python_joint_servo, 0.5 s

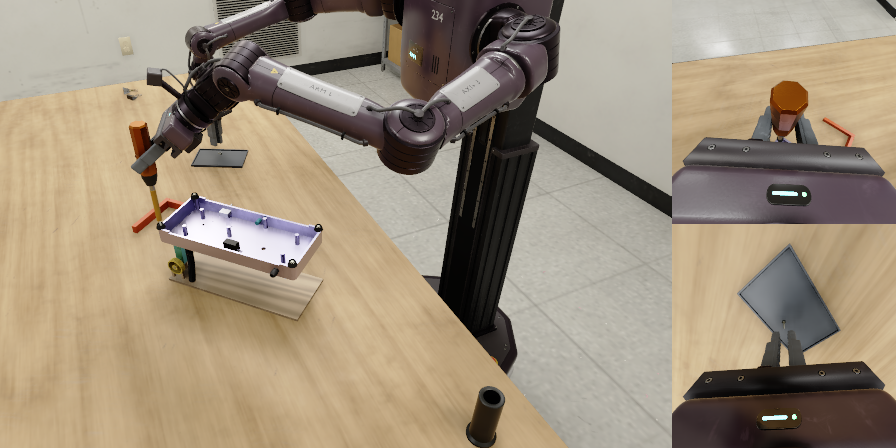R joints 70 59 -84 61 -75 -4 150, 511 -480 47, 0 0 -100, 86 51 0, 10. L joints 76 20 -64 73 -53 -39 97, 737 14 295, 73 -23 -64, -30 -95 0, 29. Torso joints 726. Base. Camera 757 924 782, -33 -73 -60, -91 41 0
right.servo_j([1.214, 1.032, -1.464, 1.065, -1.303, -0.062, 2.620])
right.gripper.move(0.010)
left.servo_j([1.319, 0.345, -1.110, 1.268, -0.918, -0.681, 1.687])
left.gripper.move(0.029)
torso.move(0.726)
base.move(0.000, 0.000, 0.000)

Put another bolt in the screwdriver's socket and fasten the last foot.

right.servo_j([1.213, 1.033, -1.464, 1.068, -1.303, -0.062, 2.620])
left.servo_j([1.320, 0.343, -1.108, 1.268, -0.918, -0.682, 1.687])
left.gripper.move(0.020)
